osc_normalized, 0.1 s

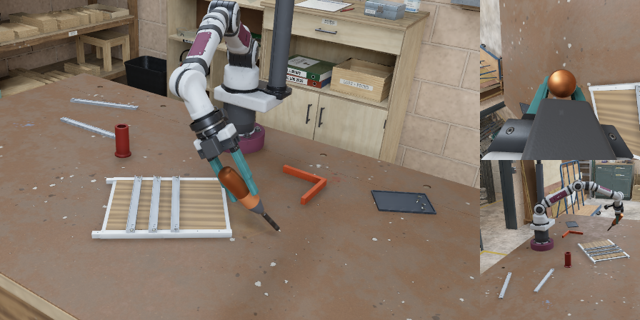R 483 304 158, -7 53 -84, 20 -82 -53, 37. Camera 1260 739 690, -77 -44 -46, -52 85 6

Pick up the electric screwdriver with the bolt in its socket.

[0.025, -0.100, 0.016, -0.037, -0.132, 0.052, 0.33]
